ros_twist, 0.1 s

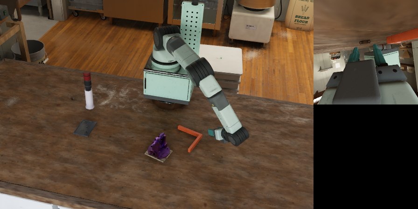R 242 281 33, -70 -46 -55, 55 -83 0, 44. Camera 1693 292 1228, -79 -17 -59, -23 97 3

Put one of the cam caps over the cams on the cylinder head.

twist: {linear: {x: 0.000, y: 0.000, z: -0.020}, angular: {x: 0.00, y: 0.00, z: 0.00}}
gripper: {position: 0.044}
